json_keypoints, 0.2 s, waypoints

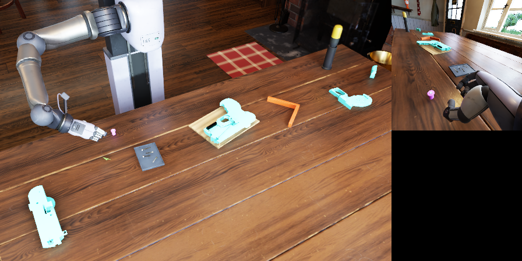R 390 -336 57, -32 54 -78, 85 52 1, 16, tips 14 20 91, 14 60 91, 5 37 62, -9 34 55. Base. Camera 1343 -511 884, -64 38 -67, 51 86 1
{"arm": {"points": [428.9, -400.7, 150.4, 374.9, -345.2, 56.9, 405.6, -326.3, 57.4], "thumb": [14.1, 19.6, 90.7], "index": [14.2, 59.6, 91.3], "middle": [5.4, 36.9, 62.3], "ring": [-8.6, 34.1, 55.3]}, "base": [0.0, 0.0, 0.000]}

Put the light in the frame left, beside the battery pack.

{"arm": {"points": [429.3, -401.5, 135.6, 374.9, -346.1, 42.3, 406.0, -327.2, 42.5], "thumb": [14.1, 19.0, 90.7], "index": [14.2, 58.6, 91.2], "middle": [5.4, 37.1, 61.5], "ring": [-8.6, 34.1, 54.7]}, "base": [0.0, 0.6, 0.000]}
